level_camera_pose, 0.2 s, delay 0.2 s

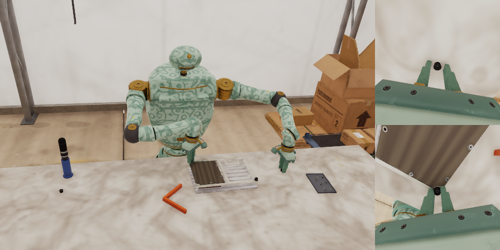R 59 954 1332, 0 100 0, -57 0 -82, 16. L 550 994 1342, 0 100 0, -18 0 98, 28. Base. Camera 1013, 2 49 87, 100 -4 0
R515739583500600500443500418016 L637749585500600500482500598028 B500500500

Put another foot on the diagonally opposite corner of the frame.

R515739583500600500443500418028 L637749585500600500483500598000
